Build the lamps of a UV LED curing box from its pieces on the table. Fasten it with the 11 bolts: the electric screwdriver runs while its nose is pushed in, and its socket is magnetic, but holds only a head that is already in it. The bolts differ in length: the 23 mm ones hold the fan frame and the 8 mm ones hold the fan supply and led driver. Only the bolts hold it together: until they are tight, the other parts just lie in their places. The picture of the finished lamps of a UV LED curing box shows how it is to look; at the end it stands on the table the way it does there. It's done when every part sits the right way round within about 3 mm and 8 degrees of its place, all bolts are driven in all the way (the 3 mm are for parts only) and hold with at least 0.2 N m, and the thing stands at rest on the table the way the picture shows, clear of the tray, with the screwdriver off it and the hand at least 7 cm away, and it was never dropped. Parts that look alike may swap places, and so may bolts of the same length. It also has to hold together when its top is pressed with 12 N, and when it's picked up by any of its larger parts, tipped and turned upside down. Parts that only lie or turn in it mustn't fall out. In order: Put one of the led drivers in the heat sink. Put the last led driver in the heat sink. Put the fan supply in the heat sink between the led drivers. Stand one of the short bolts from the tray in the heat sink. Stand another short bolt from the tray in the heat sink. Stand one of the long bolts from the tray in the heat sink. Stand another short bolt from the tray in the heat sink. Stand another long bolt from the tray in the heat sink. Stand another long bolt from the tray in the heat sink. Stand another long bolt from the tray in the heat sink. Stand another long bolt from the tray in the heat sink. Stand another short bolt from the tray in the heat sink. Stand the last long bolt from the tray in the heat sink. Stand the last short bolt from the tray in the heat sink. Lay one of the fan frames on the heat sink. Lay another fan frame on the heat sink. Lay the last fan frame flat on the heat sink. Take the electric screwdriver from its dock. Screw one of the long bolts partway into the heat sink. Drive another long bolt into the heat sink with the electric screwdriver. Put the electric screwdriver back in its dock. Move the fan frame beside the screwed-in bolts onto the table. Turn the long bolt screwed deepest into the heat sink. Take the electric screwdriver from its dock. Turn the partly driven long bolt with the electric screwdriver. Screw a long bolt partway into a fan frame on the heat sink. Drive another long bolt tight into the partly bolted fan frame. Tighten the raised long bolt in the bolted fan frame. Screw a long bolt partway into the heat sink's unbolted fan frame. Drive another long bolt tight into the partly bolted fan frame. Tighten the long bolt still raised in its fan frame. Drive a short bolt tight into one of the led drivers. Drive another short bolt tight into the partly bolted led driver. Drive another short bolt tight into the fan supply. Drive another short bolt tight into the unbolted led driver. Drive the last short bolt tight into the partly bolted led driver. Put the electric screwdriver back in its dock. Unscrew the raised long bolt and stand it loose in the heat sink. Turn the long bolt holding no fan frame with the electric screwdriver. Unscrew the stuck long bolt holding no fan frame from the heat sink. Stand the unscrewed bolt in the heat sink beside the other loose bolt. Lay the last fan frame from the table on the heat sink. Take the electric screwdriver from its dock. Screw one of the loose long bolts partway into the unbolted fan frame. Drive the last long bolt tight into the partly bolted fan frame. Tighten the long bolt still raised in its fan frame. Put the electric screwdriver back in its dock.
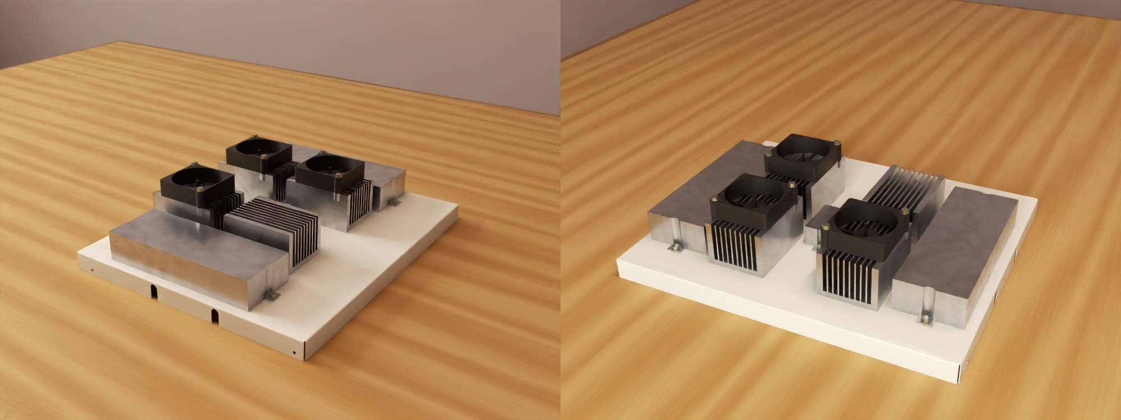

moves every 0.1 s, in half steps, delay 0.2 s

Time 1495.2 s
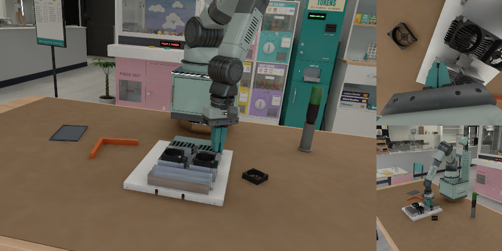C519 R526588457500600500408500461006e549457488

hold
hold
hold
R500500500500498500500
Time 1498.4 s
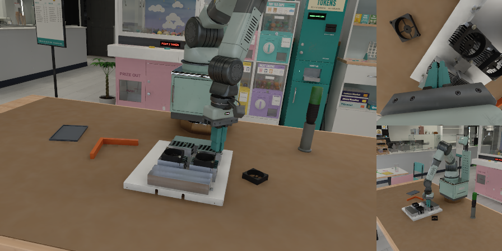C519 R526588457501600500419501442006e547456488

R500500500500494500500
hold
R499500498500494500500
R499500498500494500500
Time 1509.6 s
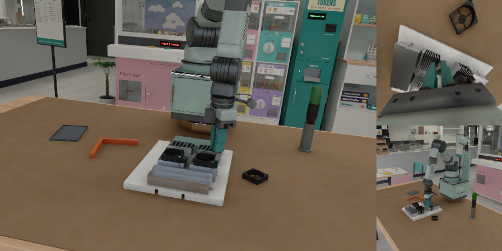C519 R526588456500600500538500408014e533453485

R499486498
R498480501
R498478501
R500480500
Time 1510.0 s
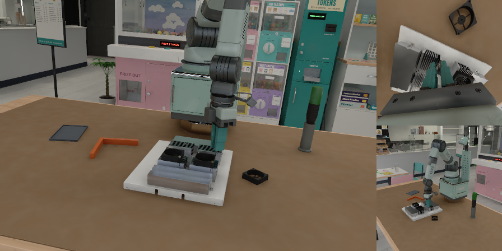C519 R526586456500600500538500408014e533451487

R502482499
R503488501
R500494500
hold
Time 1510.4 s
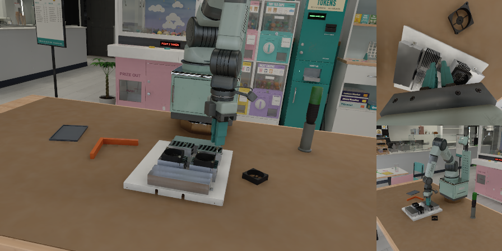C519 R526582456500600500538500408014e534448489

hold
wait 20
R503486501
R504466502500498500500
R526450502500488500500
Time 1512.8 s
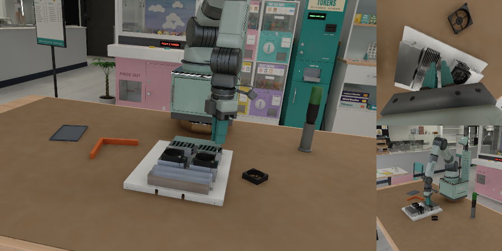C519 R526581457500600500538500408014e534448490

R552442501500472500540
R580440504500460500540
R592444510501454502540
R603448519501450502535
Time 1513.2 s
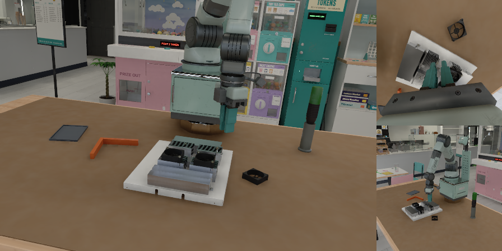C519 R535569457500600500553499415021e539441499

R600454526500448500500
R599456532502448499500
R600454536502448499500
R596456538500450500500
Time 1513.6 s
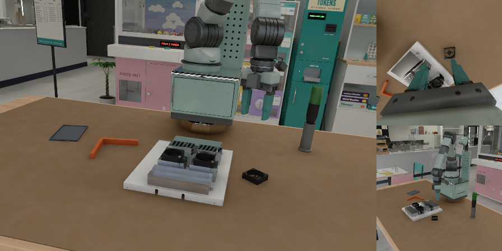C519 R556559462500600500580500440056e545436511

R596458546500448500500
R590462550500448500500
R592462556500448500500
R589464560500448500500
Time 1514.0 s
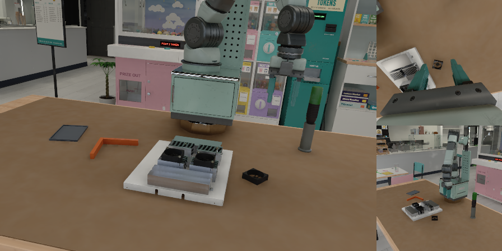C519 R576550471500600500596500473056e549432520

R587468567502450499500
R583468572502448499500
R580468578500448500500
R573472579500450500500
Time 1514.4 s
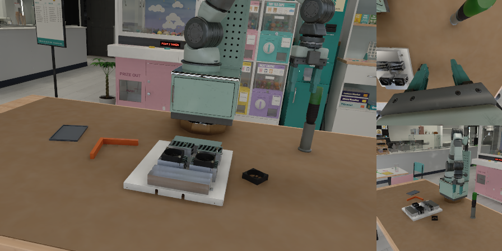C519 R594543485500600500599500511056e550430527

R570474585500448500500
R562484581502452499500
R553494578502458499500e508502509
R534512554500470500500
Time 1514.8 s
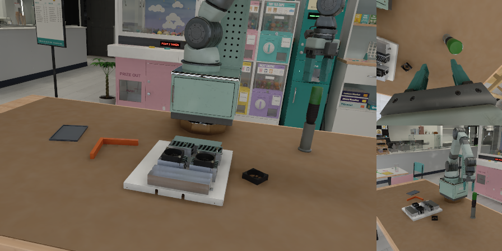C519 R608538502500600500589500545056e552429533

R518528526500484500500
R508528509
hold
hold
